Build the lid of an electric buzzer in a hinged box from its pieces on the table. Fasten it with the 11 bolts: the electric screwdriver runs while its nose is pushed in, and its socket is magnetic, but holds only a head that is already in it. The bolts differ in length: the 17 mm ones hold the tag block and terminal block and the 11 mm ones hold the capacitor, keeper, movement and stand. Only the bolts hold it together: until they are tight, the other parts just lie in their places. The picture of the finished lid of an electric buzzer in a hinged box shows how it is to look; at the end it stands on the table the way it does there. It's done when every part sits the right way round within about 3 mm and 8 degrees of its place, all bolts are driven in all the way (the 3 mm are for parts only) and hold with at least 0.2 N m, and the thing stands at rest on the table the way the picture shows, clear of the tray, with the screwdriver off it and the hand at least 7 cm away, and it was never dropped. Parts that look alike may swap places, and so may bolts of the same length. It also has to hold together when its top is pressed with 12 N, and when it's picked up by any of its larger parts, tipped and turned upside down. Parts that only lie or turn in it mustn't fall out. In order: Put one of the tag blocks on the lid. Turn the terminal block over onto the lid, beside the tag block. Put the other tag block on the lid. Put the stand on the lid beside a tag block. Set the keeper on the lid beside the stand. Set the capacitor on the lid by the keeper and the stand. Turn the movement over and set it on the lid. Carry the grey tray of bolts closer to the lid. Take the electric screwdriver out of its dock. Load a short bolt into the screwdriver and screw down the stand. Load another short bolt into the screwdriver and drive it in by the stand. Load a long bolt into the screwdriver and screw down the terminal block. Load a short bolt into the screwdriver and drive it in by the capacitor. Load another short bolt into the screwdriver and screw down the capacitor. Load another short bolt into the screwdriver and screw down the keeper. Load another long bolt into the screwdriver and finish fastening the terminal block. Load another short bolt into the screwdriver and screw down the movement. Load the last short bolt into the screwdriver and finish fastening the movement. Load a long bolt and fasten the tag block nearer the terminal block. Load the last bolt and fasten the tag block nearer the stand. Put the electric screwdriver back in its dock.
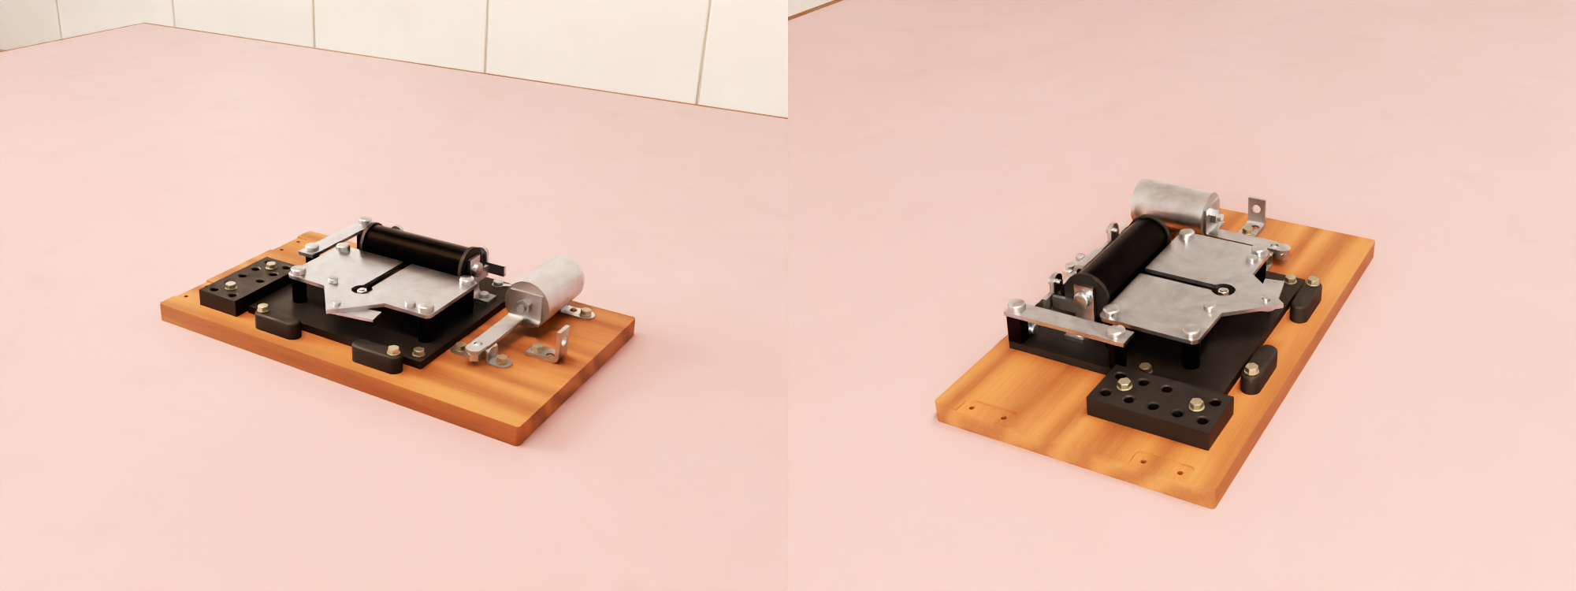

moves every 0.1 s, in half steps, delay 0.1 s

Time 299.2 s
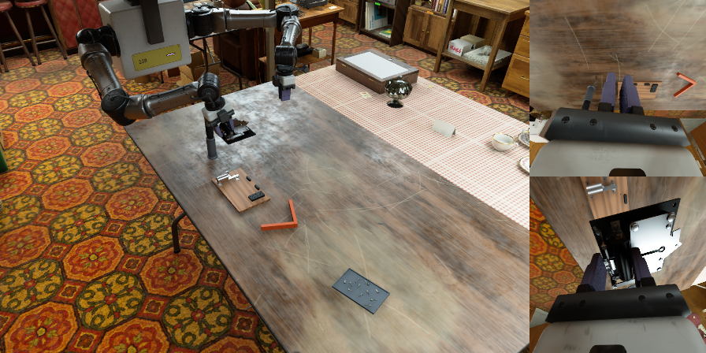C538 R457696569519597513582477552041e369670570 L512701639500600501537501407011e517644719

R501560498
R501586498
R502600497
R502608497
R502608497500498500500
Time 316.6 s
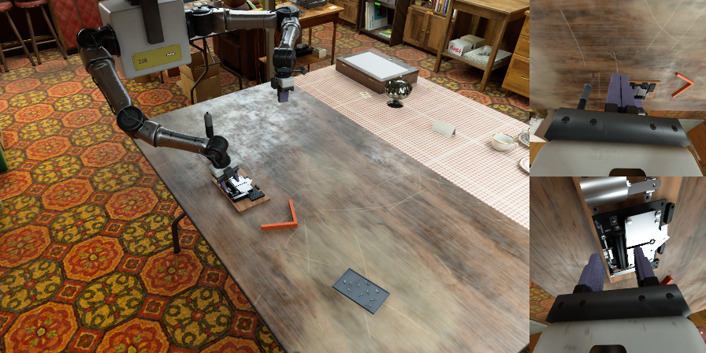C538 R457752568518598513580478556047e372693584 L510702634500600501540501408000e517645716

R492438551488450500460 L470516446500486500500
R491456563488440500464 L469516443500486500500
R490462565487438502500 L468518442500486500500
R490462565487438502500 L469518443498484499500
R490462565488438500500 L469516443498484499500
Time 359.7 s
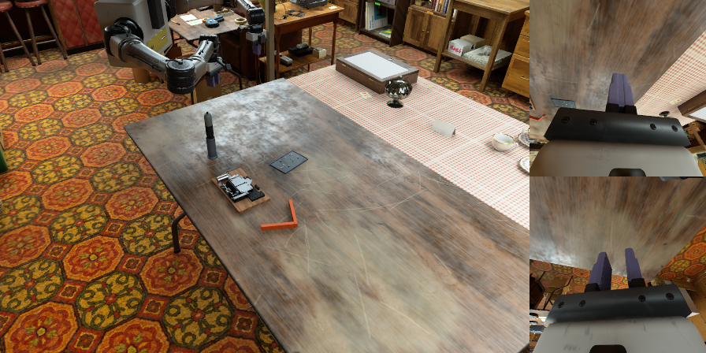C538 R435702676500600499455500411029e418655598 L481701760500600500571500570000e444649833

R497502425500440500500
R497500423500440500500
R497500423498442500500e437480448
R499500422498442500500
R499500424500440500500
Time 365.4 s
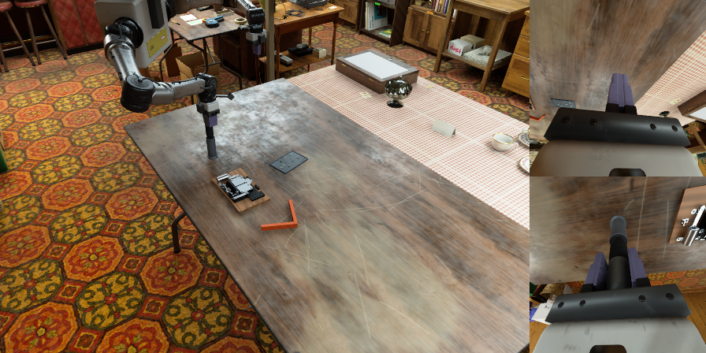C538 R433727636501600500557499418032e384659574 L481701760500600500571500570000e444649833

R500448500
R502422500
R502408500
R502402500
R502402502500502500500
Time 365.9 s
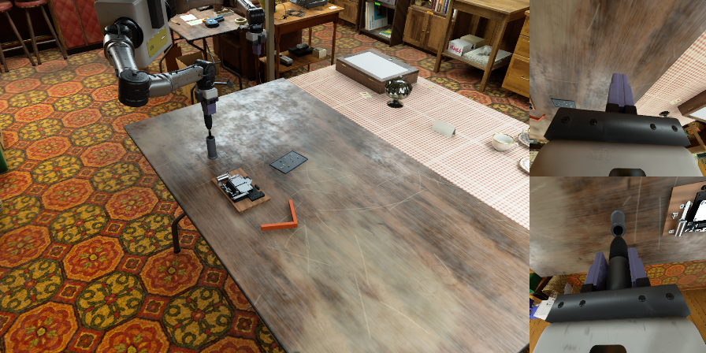C538 R433710636501600499557499418032e383653573 L481701760500600500571500570000e444649833

R507412515500508500500
R515426531500518500500e536466514
R521454549500526500500
R525482556500532500500
R526496560500536502500
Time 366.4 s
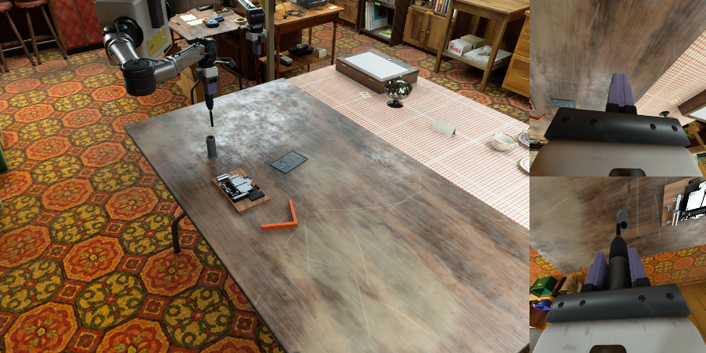C538 R437692643501600499544499410032e389645575 L481701760500600500571500570000e444649833

R528494559500536500500
R528492559500536500500
R528494559500536500500e559492542
R528494559500536500500
R528494559500534500500
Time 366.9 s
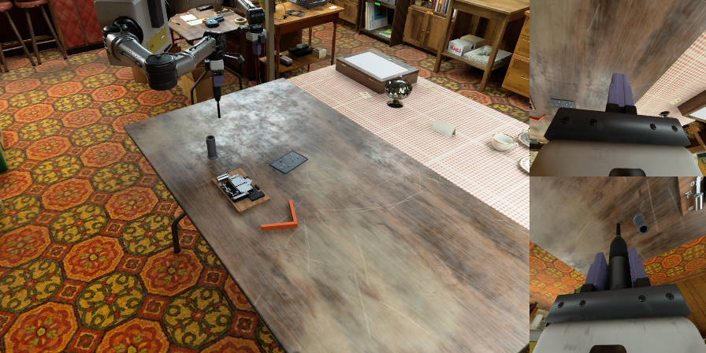C538 R444691659500600499512499401032e405645585 L481701760500600500571500570000e444649833

R526496562500534500500
R526494562500536500500
R528492559500536500500
R528492559500536500500e544492550
R528492559500534498500
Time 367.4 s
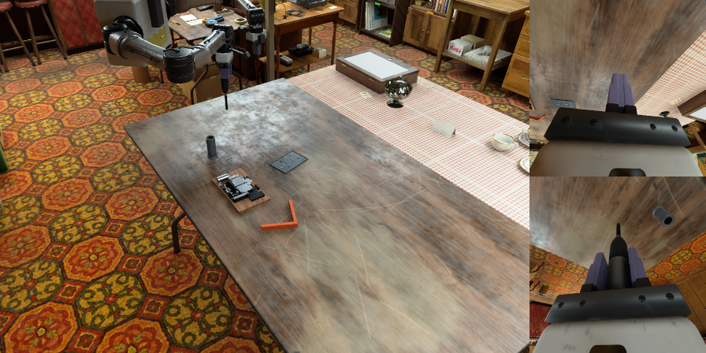C538 R451690675500600499480499402032e419645598 L481701760500600500571500570000e444648833

R525494556500532500500
R518492545502526500500
R514494534502520500500
R508496517
hold
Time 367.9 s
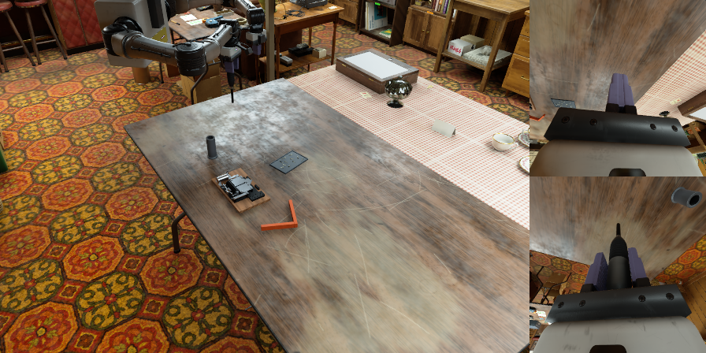C538 R456689687500600500457500410032e427644609 L481701760500600500571500570000e444649833

R500498500500500500500
hold
R500498500
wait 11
B503496495
B509490486
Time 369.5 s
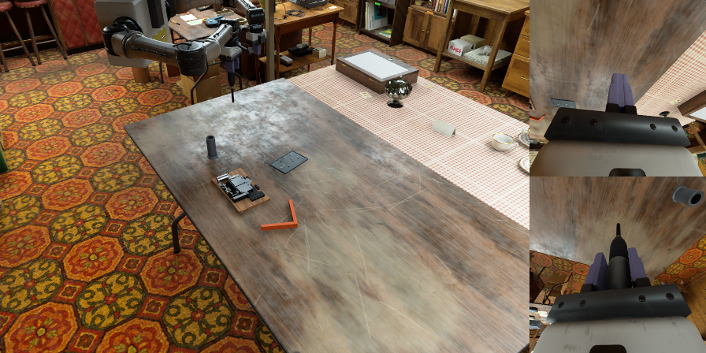C538 R456689687500600500457500410032e428644610 L481701760500600500571500570000e444649833

B518482473
B527474461
B536467451
B543462442
B549459436
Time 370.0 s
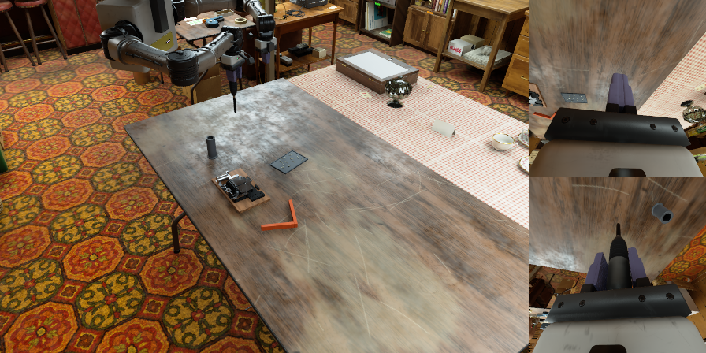C538 R461689659500600500446500416032e424644590 L495701728500600500579500561000e464649810

B553460433
R500498500 B556462431
B557466432
B556470436
B551475442
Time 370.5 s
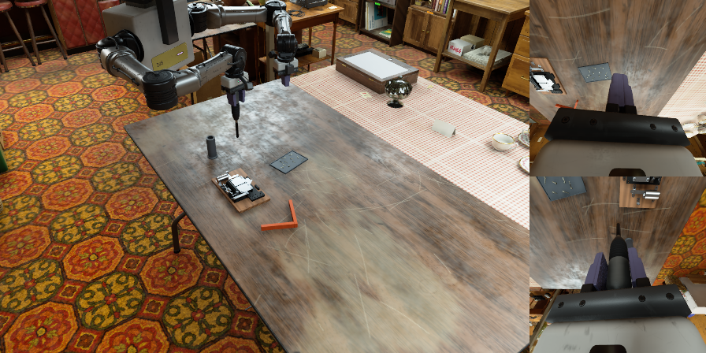C538 R466689606500600500427500431032e412644548 L516701665500600500592500540000e504649753

B545481449
B537487459
B527491470
B515495482
hold
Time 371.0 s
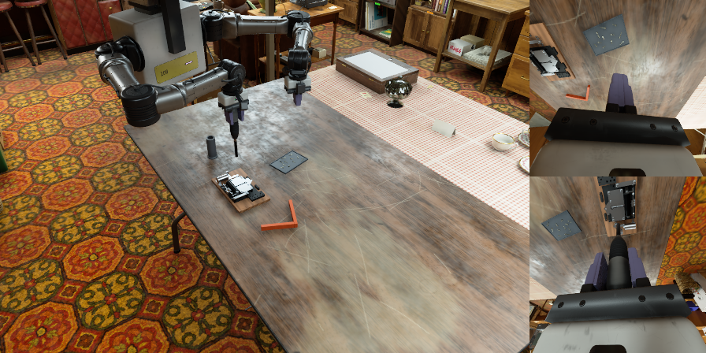C538 R466689575500600500417500444032e403644524 L524701625500600500597500525000e528649709

hold
hold
hold
hold
hold
